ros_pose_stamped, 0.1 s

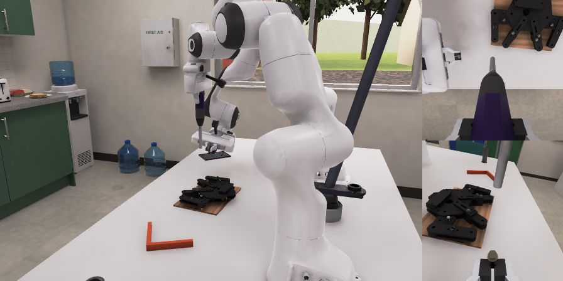R 507 -238 121, 0 97 -23, 99 4 17, 3. L 505 -133 356, 1 0 -100, 0 100 0, 34. Camera 18 1080 545, 33 -91 -26, -94 -34 -1
right_pose: {position: {x: 0.5073, y: -0.2382, z: 0.1212}, orientation: {x: -0.505, y: -0.602, z: -0.473, w: 0.399}}
right_gripper: {position: 0.0028}
left_pose: {position: {x: 0.5046, y: -0.1327, z: 0.3559}, orientation: {x: -0.001, y: 1.000, z: 0.000, w: 0.003}}
left_gripper: {position: 0.0336}

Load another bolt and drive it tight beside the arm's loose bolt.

right_pose: {position: {x: 0.5046, y: -0.2147, z: 0.1226}, orientation: {x: -0.536, y: -0.549, z: -0.460, w: 0.446}}
right_gripper: {position: 0.0000}
left_pose: {position: {x: 0.5051, y: -0.1559, z: 0.3569}, orientation: {x: 0.000, y: 1.000, z: -0.001, w: 0.003}}
left_gripper: {position: 0.0239}
